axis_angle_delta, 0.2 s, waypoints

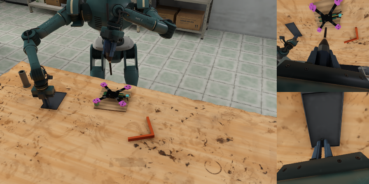R 535 -342 18, 0 0 -100, 3 100 0, 10. L 494 20 320, 35 -25 -90, 58 81 0, 34. Base. Camera 1518 139 905, -77 3 -63, 3 100 0

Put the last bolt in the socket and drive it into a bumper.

right position: 0.0 0.0 -0.3
left position: 0.0 0.0 0.1; gripper: 0.0
base: 0.0 0.0 0.0
